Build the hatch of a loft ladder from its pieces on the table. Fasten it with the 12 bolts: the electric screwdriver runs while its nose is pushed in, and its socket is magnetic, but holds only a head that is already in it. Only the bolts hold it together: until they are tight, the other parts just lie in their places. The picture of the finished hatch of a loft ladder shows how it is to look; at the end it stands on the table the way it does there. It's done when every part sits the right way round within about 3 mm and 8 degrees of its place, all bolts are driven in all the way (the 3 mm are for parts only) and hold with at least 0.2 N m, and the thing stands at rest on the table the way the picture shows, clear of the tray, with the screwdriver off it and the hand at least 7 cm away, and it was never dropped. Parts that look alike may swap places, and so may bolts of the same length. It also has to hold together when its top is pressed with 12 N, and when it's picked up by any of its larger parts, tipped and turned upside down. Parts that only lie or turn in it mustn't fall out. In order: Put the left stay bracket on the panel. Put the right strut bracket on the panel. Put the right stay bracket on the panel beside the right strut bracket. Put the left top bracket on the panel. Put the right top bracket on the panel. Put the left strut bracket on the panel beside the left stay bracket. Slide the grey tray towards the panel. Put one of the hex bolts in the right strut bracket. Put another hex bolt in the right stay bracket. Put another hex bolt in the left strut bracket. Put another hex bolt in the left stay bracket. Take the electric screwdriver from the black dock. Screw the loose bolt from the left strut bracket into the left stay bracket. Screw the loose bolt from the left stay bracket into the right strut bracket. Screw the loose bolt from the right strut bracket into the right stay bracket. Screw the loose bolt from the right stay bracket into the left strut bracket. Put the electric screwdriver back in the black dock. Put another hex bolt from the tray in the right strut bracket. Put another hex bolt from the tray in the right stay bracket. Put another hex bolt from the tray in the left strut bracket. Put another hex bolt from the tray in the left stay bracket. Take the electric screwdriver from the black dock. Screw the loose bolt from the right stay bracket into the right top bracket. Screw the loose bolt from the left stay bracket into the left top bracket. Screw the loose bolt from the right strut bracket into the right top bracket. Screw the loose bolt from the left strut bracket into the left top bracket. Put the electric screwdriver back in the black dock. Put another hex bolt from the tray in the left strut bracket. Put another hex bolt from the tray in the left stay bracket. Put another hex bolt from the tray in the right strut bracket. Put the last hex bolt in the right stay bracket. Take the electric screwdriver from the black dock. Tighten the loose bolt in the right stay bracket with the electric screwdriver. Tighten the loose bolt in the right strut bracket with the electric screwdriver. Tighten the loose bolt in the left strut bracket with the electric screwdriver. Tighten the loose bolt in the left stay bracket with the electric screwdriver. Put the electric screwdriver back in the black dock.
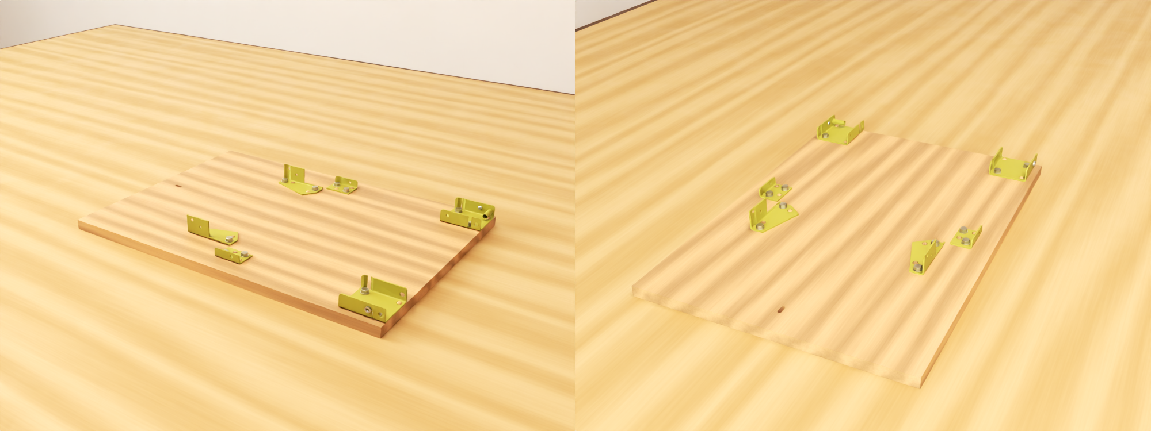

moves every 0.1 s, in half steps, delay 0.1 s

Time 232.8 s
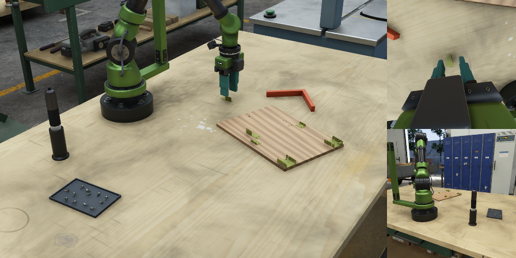C529 R524678635500600500434500425038e475561623

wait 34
R500500500500500500474
R500504500
R501512501500498500500
R500520500
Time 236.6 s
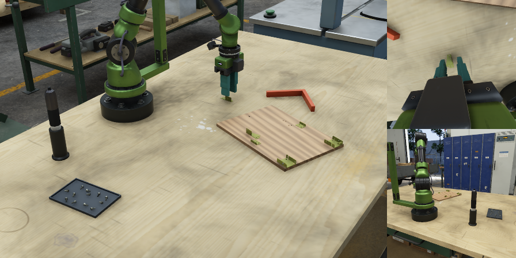C529 R524679635500600500434500425021e475562623

R500526500500498500500
R500526500500498500500
R500522500500498500500
R499516501
